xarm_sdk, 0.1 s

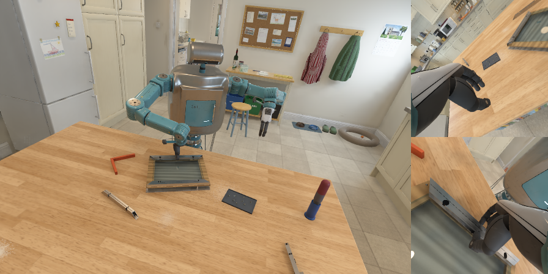R 430 -188 795, 15 1 -99, -99 7 -15, 11, tips 17 28 107, 18 64 108, 6 45 63. L 499 268 983, 0 0 -100, -91 42 0, 30, tips 16 -24 124, 24 -69 125, 7 -70 125. Base. Camera 1419 -347 1501, -83 27 -48, 25 96 10
right.set_servo_cartesian([430.3, -188.4, 794.6, -171.2, 1.2, -93.9])
right.set_gripper_position(99)
right.move_thumb(17.3, 28.1, 107.0)
right.move_index(17.7, 63.7, 108.3)
right.move_middle(6.2, 44.6, 63.1)
left.set_servo_cartesian([499.4, 268.5, 982.8, 180.0, 0.3, -114.7])
left.set_gripper_position(267)
left.move_thumb(15.5, -24.4, 124.5)
left.move_index(23.8, -69.5, 125.1)
left.move_middle(6.7, -69.7, 124.9)
base.move(0.0, 0.0, 0.0)

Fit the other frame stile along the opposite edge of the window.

right.set_servo_cartesian([430.1, -188.4, 794.4, -171.3, 1.2, -93.9])
right.set_gripper_position(138)
right.move_thumb(16.8, 24.0, 107.0)
right.move_index(17.2, 67.2, 108.3)
right.move_middle(6.1, 44.7, 63.5)
left.set_gripper_position(268)
left.move_thumb(15.7, -23.8, 124.5)
left.move_index(23.5, -69.1, 124.8)
left.move_middle(6.7, -70.5, 125.0)
